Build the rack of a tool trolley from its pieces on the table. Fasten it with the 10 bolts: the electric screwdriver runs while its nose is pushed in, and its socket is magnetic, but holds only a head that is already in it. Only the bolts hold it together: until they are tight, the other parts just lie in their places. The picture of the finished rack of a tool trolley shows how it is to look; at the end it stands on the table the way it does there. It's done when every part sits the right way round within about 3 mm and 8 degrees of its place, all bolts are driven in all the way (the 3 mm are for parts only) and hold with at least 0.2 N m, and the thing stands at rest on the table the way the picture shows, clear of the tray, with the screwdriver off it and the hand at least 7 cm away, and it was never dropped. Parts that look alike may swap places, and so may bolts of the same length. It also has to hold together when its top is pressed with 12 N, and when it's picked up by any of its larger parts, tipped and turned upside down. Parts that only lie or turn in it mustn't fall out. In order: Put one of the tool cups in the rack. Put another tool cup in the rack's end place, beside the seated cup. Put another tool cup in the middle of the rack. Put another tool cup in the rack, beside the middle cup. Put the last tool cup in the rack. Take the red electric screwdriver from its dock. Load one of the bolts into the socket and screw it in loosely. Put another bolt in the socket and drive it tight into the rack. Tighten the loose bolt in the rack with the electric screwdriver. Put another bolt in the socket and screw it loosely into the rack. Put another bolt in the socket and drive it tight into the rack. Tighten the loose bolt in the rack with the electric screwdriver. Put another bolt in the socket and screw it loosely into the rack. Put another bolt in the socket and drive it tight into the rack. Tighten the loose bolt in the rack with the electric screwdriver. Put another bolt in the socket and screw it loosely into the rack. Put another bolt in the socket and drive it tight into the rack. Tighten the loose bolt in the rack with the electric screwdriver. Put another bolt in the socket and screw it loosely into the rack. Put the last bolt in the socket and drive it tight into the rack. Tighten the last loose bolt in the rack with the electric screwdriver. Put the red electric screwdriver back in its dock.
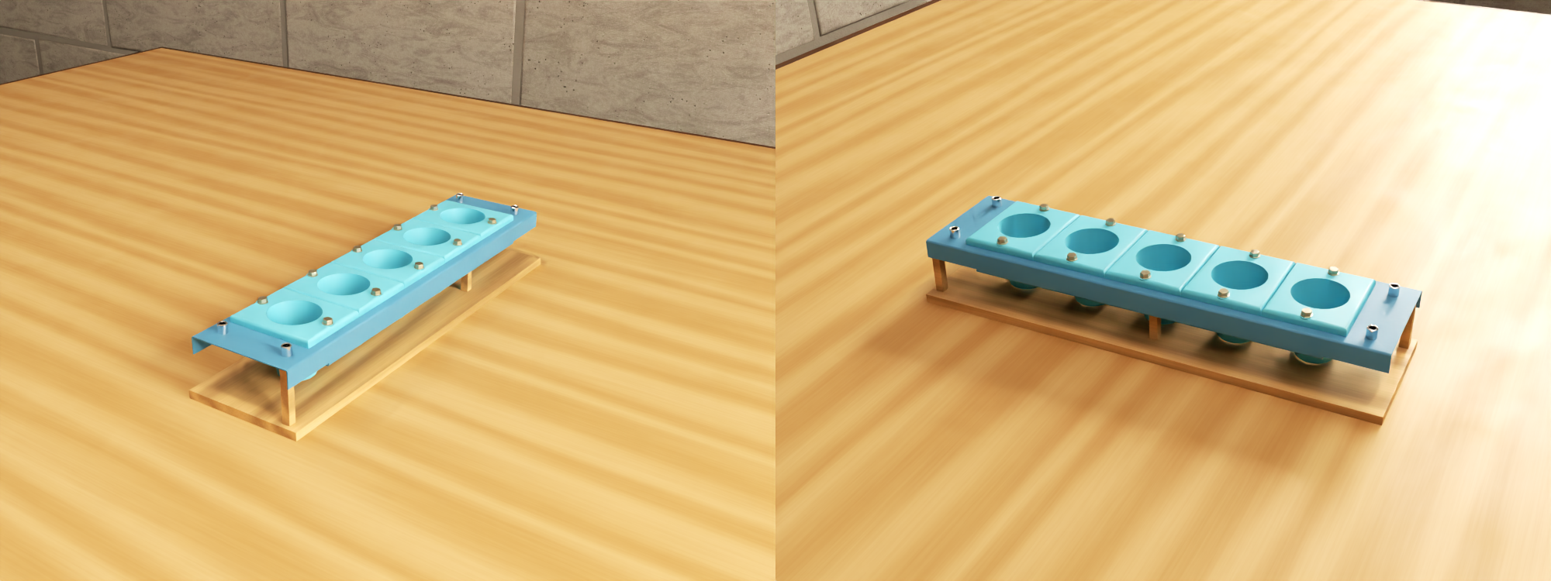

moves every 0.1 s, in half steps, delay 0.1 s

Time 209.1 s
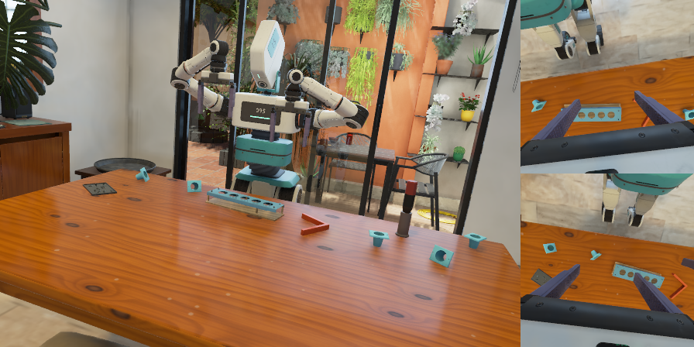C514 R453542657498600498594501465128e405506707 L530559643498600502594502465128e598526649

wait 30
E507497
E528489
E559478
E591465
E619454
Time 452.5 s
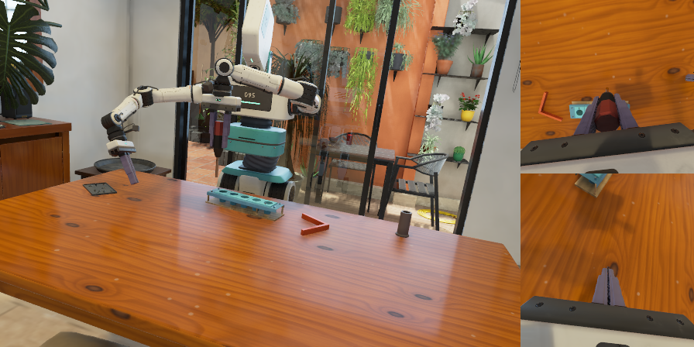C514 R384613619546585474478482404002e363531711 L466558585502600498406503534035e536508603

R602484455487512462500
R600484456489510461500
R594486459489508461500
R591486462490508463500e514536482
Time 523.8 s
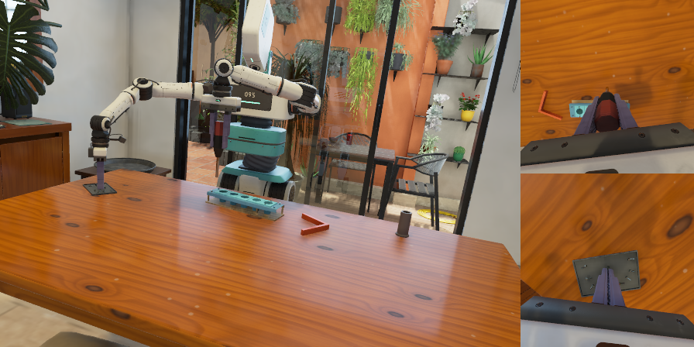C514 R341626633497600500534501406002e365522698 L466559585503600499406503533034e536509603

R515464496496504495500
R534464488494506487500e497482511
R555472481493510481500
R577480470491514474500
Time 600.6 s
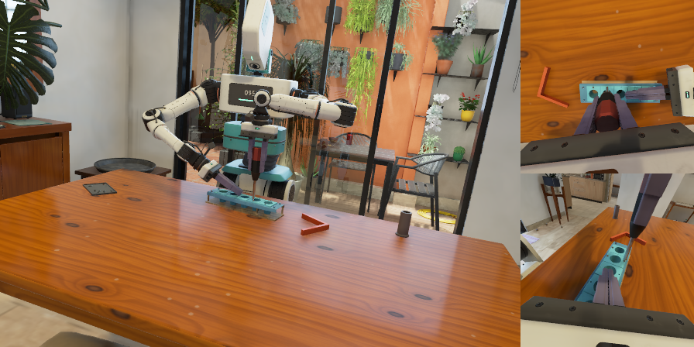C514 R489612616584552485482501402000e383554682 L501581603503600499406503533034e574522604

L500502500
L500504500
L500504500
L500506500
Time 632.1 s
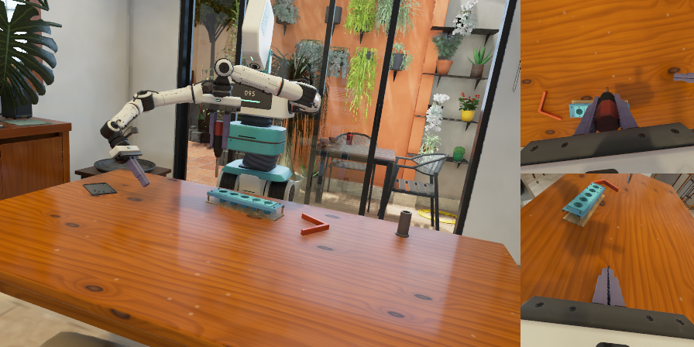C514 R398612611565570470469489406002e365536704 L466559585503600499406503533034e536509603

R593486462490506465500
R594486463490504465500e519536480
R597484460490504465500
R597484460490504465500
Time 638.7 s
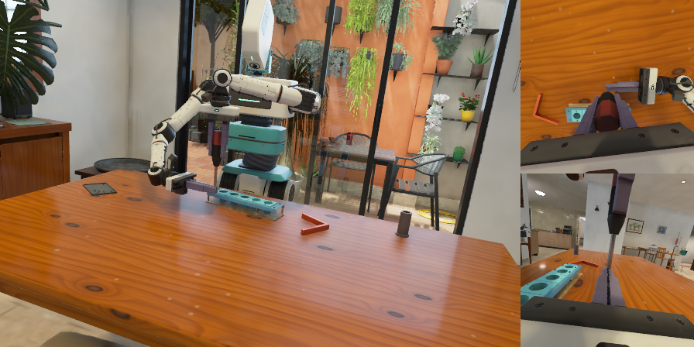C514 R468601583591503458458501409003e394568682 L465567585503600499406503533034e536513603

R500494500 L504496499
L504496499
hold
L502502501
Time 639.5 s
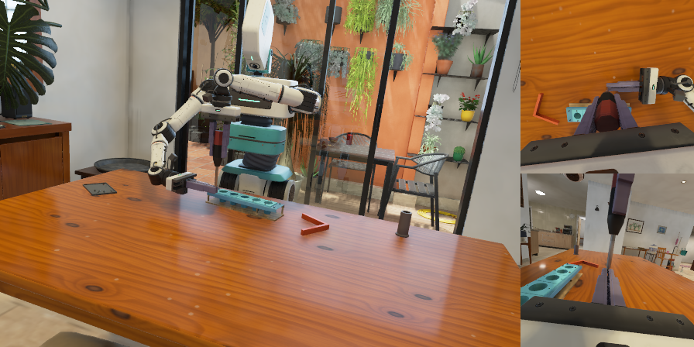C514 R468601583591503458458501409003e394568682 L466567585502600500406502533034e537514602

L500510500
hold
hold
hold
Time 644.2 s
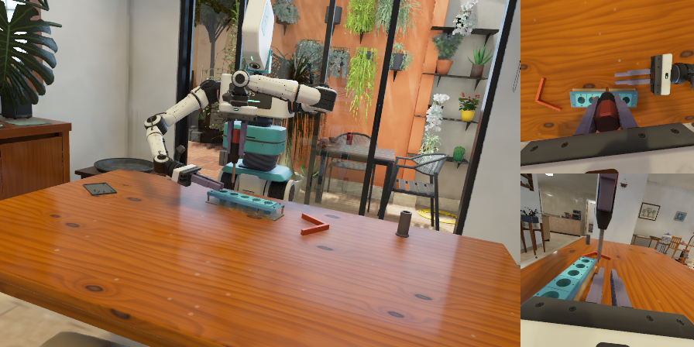C514 R471602597592522466466499406016e383560688 L482567601502600499406503533034e555512601

R520506571509484526500e465438495 L535522536
R519506569509486526500 L520522521
R517508568509486525497 L508522508
R513516554507488519496 L501518502
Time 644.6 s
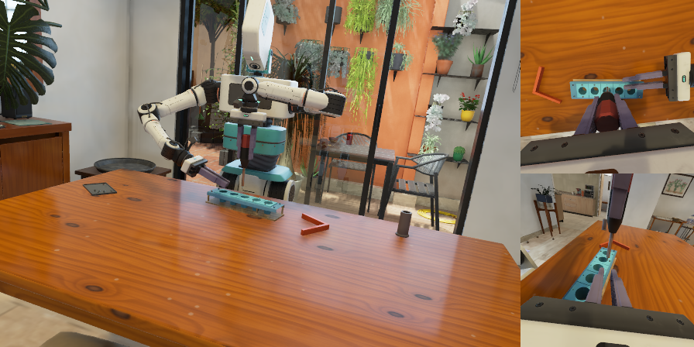C514 R476604613588542478476500403016e375547688 L490572609502600499406503533034e563515602

R507526533504490513509 L500512500
R505528517 L500506500
R502526506 L500502500
R501520502500500500497
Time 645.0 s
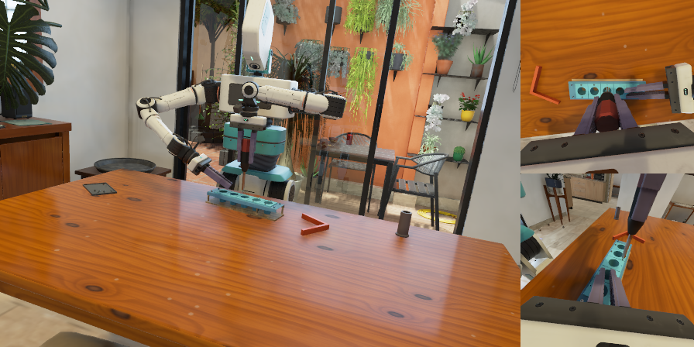C514 R477609621584552486483501402015e374543686 L490575609503600499406503533034e563516602

R500512500500500500496
R499510498500500500509 L500498500
R500510500500500500497
R500506500500500500497
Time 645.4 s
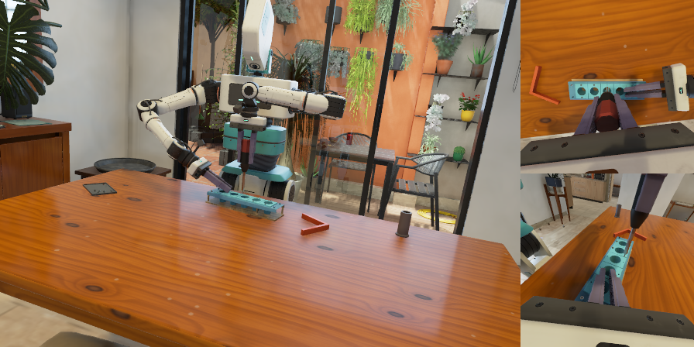C514 R477612621584552486483501402011e375545686 L490576609503600499406503533034e563516602

R500508500
R498508501501500502497
hold
R499508502
R499508502502500501496
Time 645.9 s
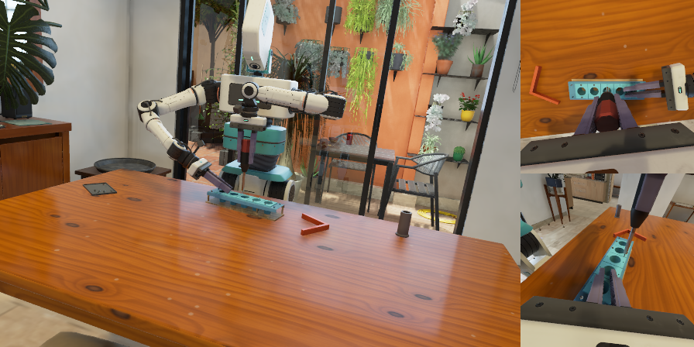C514 R478612621585551486483501401014e375546686 L490576609503600499406503533034e563517602

R499508502502500501509
R498508501501500502497
hold
hold
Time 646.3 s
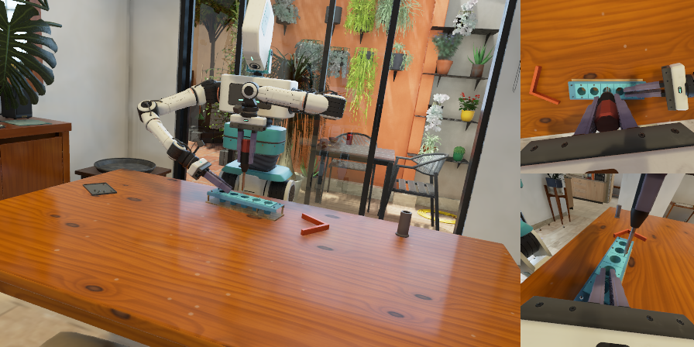C514 R478612621585551486483501401009e375546686 L490576609503600499406503533034e563517602

hold
R499508502502500501497
hold
hold
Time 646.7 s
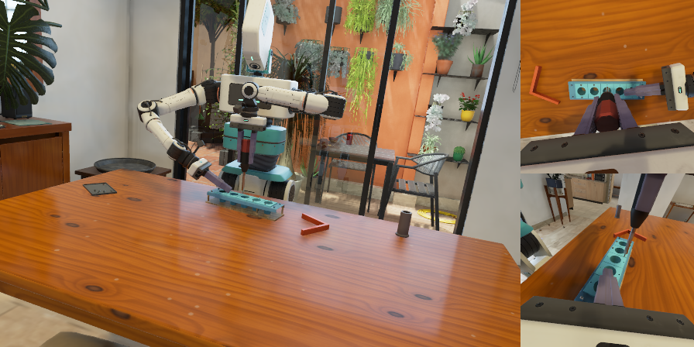C514 R478612621585551486483501401000e375546686 L490576609503600499406503533034e563517602

hold
hold
hold
hold
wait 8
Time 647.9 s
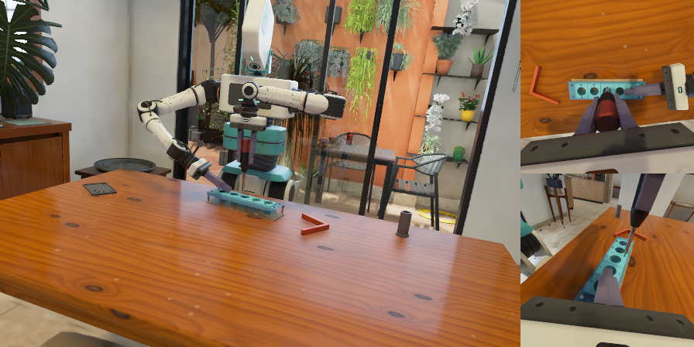C514 R477613622585551486483501401000e375546686 L490576609503600499406503533034e563517602

hold
hold
hold
hold
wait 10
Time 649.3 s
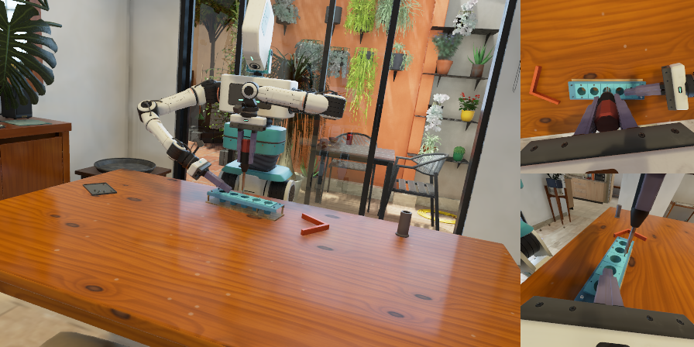C514 R477613622585551486483501401000e375546686 L490576609503600499406503533034e563516602

hold
hold
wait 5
L499500498
L499502496
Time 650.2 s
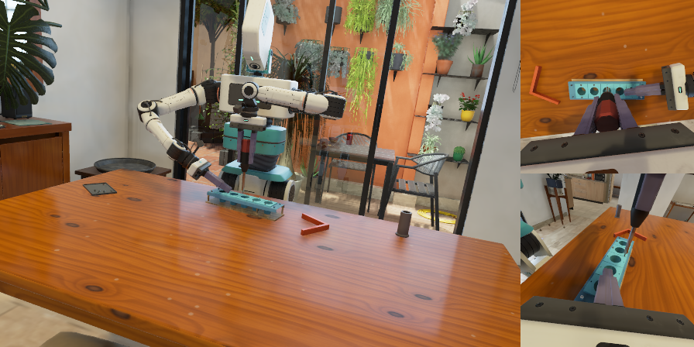C514 R477613622585551486483501401000e375546686 L490576609503600499406503533034e563516602

L496506495
L497508497
L499510498
L500510500
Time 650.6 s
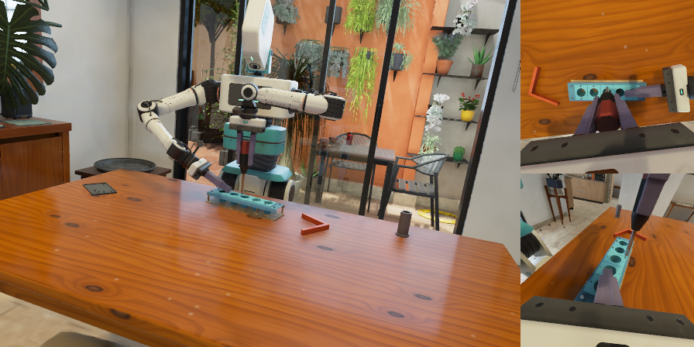C514 R477613622585551486483501401000e375546686 L489577609503600499406503533034e563517602

L500508500
L500506500
L499506498
L499504498
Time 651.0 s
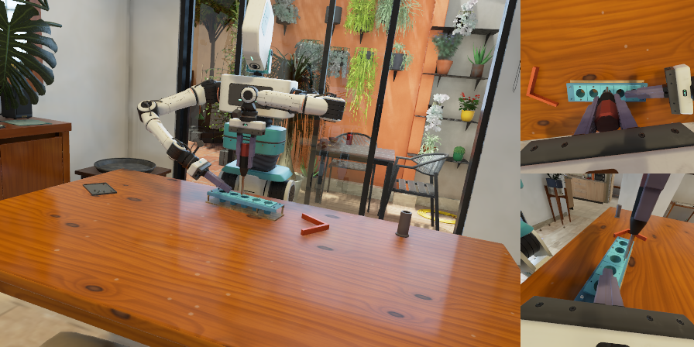C514 R477613622585551486483501401000e375546686 L489580609503600499406503533034e563518602

L499502498
L501500498
L502500499
L502500501
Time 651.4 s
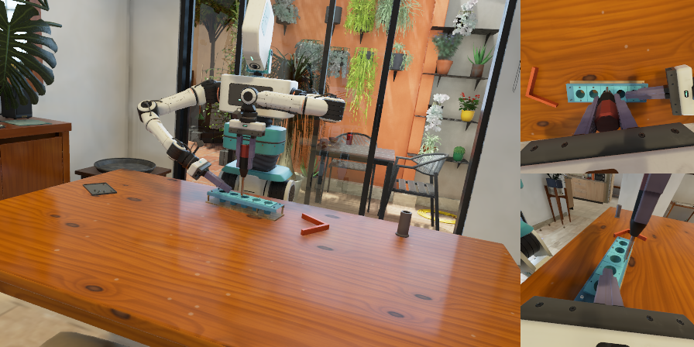C514 R477613622585551486483501401000e375546686 L489580608503600499406503533034e563519602

hold
L501500502
L499500502
L496502501
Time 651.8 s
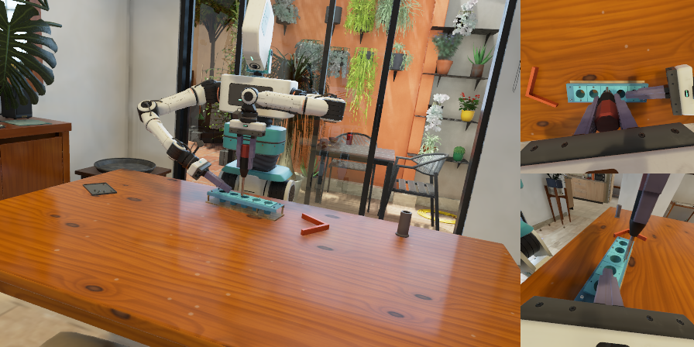C514 R477613622585551486483501401000e375546686 L490581609503600499406503533034e563519602

hold
L499502498
L502504499
hold
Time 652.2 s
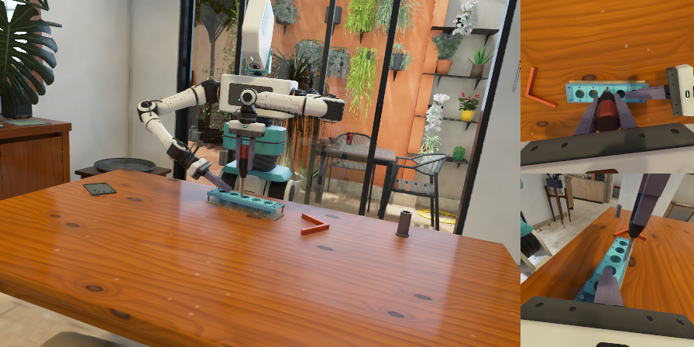C514 R477613622585551486483501401000e375546686 L489582609503600499406503533034e563519602

L501500498
hold
L502500499
hold
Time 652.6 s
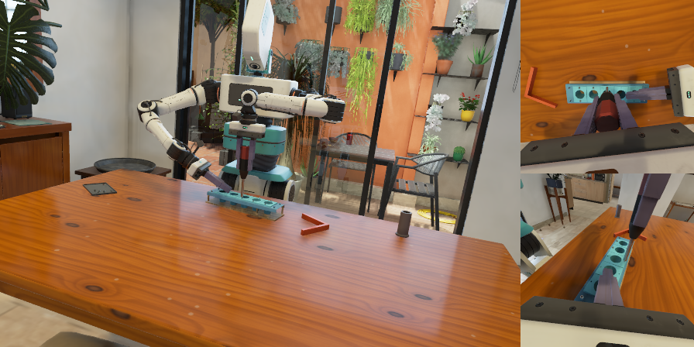C514 R477613622585551486483501401000e375546686 L489582608503600499406503533034e563520602

L501498502
hold
L499498502
L498500501
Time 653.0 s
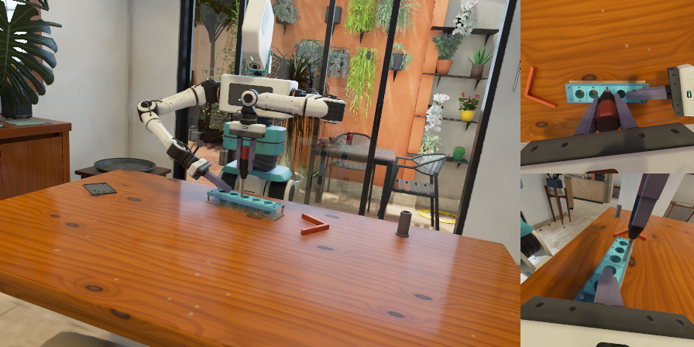C514 R477613622585551486483501401000e375546686 L490582609503600499406503533034e563520602

L498500499
hold
L499500498
L501500498
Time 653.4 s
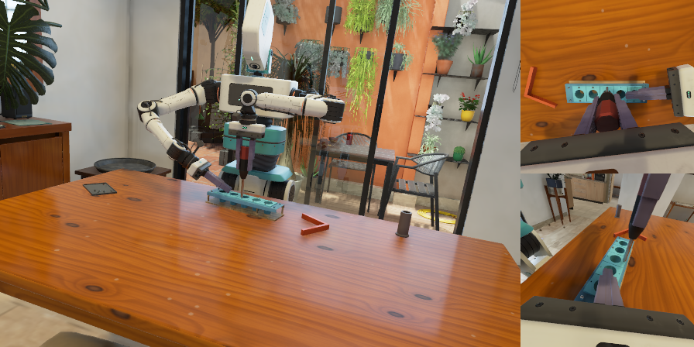C514 R477613622585551486483501401000e375546686 L489582609503600499406503533034e563520602

hold
L502502501
hold
L501500502
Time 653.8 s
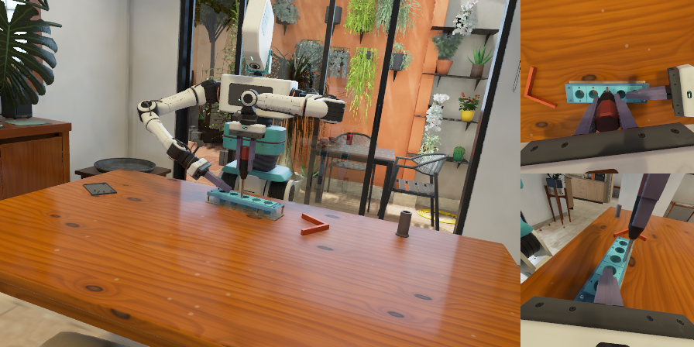C514 R477613622585551486483501401000e375546686 L490582609503600499406503533034e563520602

L499500502
L498500501
L498502499
hold
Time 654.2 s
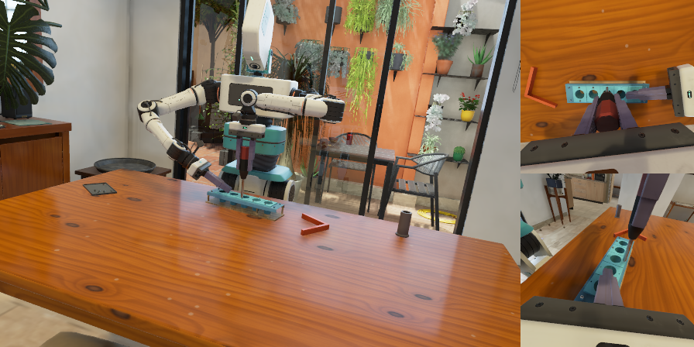C514 R477613622585551486483501401000e375546686 L489582609503600499406503533034e563520602

L500506500
L500508500
L500508500
L500508500
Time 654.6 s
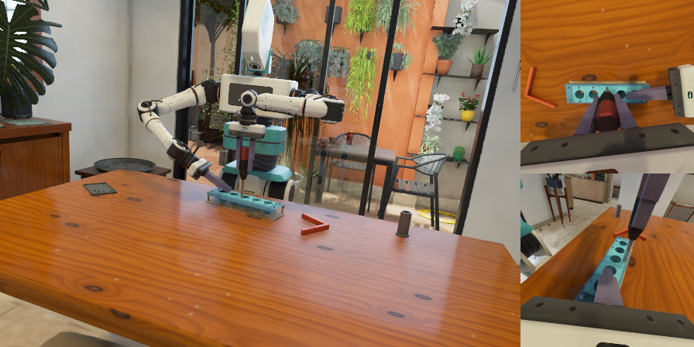C514 R477613622585551486483501401000e375546686 L489583609503600499406503533034e563520602

L500508500
hold
hold
hold
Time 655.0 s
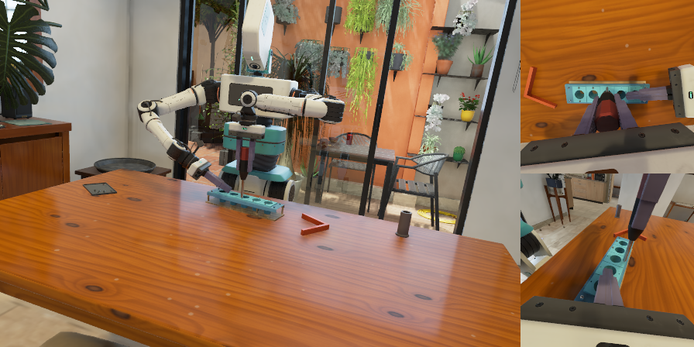C514 R477613622585551486483501401000e375546686 L489583609503600499406503533034e563520602

L502508499
hold
hold
L500506500
